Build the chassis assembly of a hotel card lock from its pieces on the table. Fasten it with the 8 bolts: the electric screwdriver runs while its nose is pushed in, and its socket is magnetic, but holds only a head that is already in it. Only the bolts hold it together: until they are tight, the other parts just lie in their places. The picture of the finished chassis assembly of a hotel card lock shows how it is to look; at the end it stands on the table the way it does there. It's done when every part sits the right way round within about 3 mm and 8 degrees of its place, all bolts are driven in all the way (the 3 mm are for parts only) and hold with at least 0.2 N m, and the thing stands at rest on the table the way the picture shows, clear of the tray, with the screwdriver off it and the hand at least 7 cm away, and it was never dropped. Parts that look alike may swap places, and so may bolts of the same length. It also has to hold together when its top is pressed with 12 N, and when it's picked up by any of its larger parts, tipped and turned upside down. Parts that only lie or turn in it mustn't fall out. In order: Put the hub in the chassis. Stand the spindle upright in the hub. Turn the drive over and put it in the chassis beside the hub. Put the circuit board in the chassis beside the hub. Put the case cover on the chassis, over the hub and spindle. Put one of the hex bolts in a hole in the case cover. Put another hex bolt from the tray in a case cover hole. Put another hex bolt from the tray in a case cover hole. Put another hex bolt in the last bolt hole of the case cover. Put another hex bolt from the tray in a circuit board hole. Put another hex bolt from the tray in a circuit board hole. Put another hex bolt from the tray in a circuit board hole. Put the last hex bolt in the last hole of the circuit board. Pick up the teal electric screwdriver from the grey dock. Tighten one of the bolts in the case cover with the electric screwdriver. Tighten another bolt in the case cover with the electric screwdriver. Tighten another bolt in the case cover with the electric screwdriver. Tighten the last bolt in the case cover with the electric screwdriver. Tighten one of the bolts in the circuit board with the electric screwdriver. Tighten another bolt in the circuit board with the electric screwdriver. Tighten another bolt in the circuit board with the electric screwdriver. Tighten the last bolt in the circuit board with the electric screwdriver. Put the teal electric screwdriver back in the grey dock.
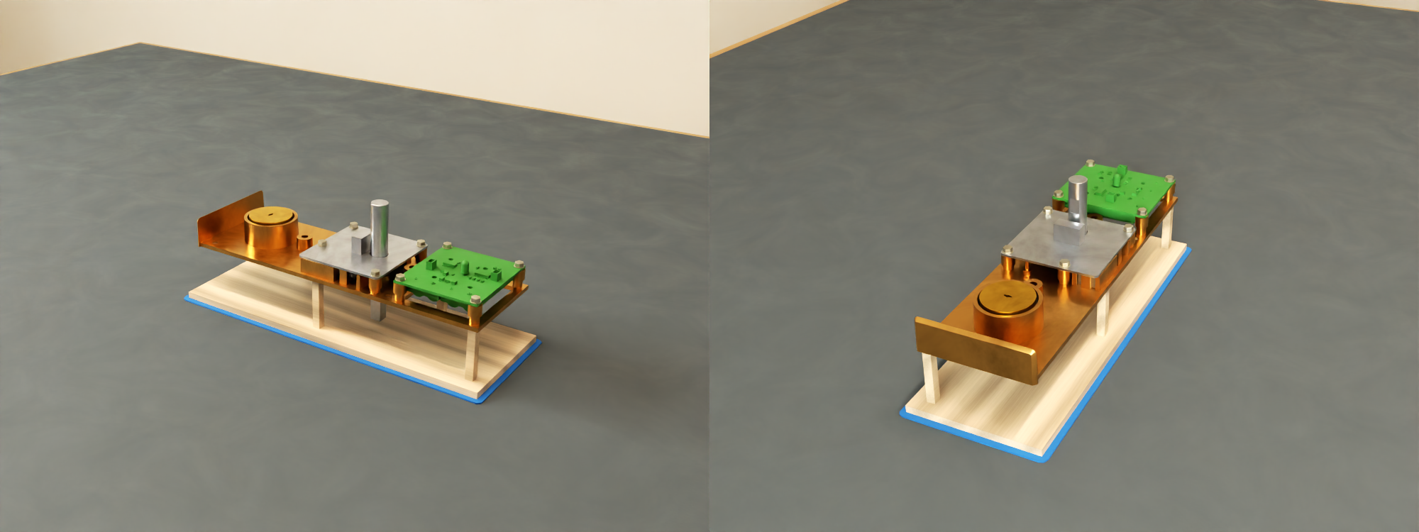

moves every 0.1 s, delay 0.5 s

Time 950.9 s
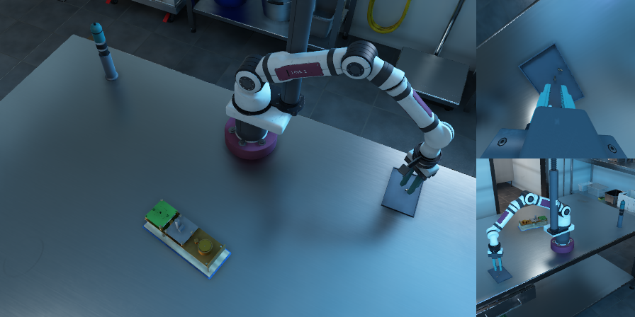C555 R625777419500600498549498413020

hold
hold
hold
hold
hold
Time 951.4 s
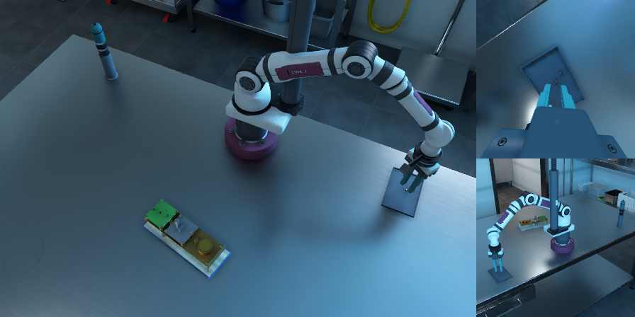C555 R625777419500600499550499413020

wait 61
R500501500500500500491
R500503500
R500505500500501500500
R501506500
R501506500499501500500
R500506500
R500506500500501500500
R500506500
R500506500500501500500
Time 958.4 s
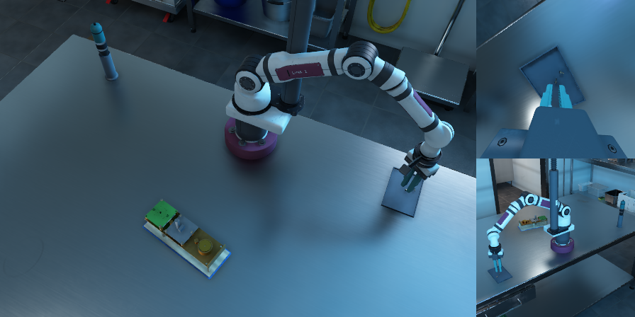C555 R625778419500600499549499413011

R500506500
R500505500
R500504500
hold
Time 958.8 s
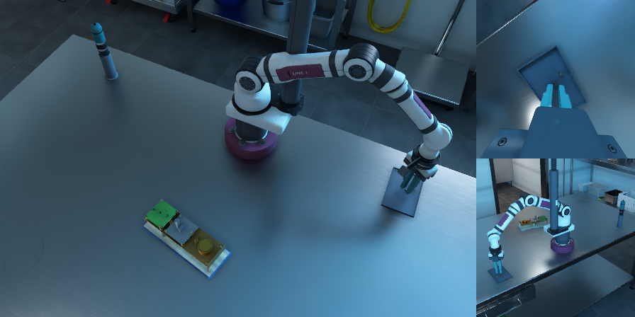C555 R625781419500600499548499412011

R500501500500500500489
hold
hold
hold
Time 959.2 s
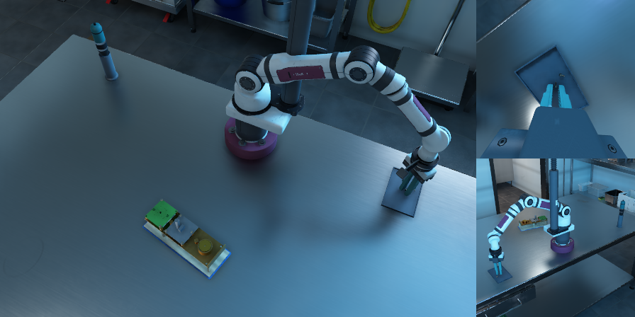C555 R625783419500600499547499412011

hold
hold
hold
hold
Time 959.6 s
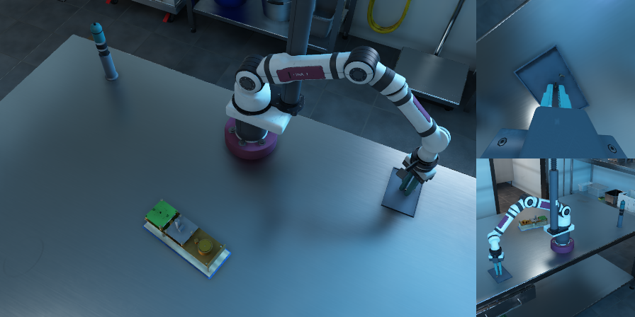C555 R625783419500600499547499412006

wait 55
R500499501
R499496500500501500500
R497492497501502499500
R494489490502506499500
R488488481504513499500
R480489471506520499500
R472491463508526498500
R466493458509530497500
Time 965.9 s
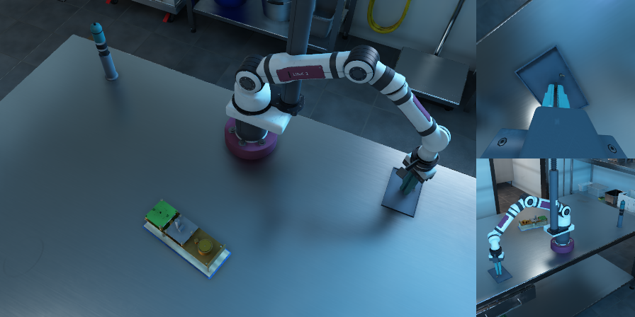C555 R625781419501600499546499411006

R461494457509532497500
R458493459509532498500
R456493463510532498500
R455493466510532498500
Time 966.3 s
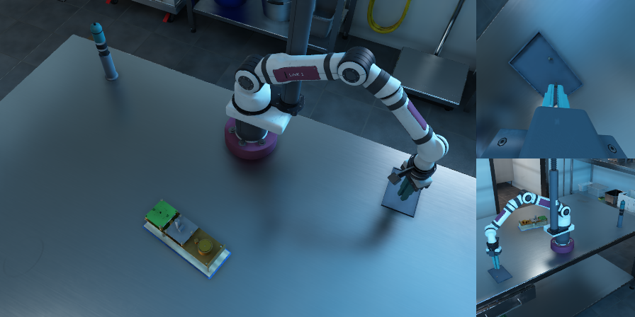C555 R618777407504600507522506403006

R454493469510532498500
R453494471511531498500
R453493473512531498500
R452493475512531497500
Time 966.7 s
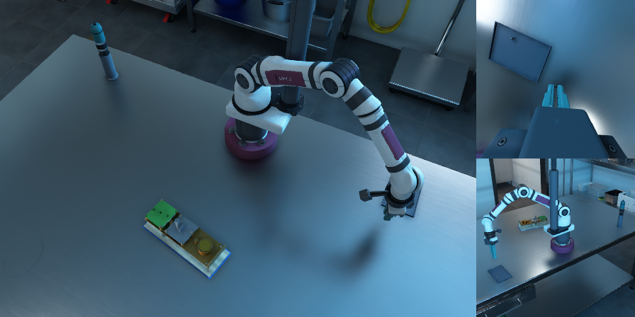C555 R599773388516597518472522407006

R451494478512531497500
R450494480512531497500
R450494483513530497500
R450494485513529496500
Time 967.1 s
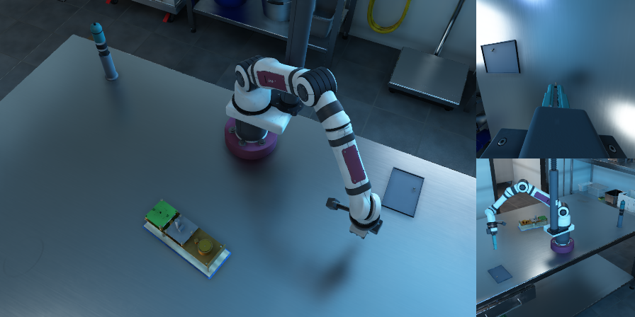C555 R580770376529593523435537433006

R450494487513529496500
R449493490513529495500
R448493493514529495500
R448493496514528494500
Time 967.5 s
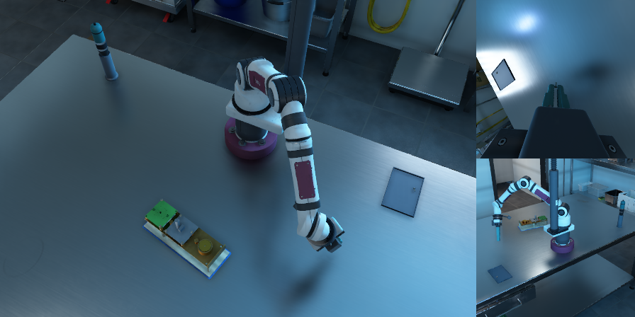C555 R562768368543587523418548469006

R450493499514528494500
R451492502515527493500
R452491504515527492500
R452491506514526491500
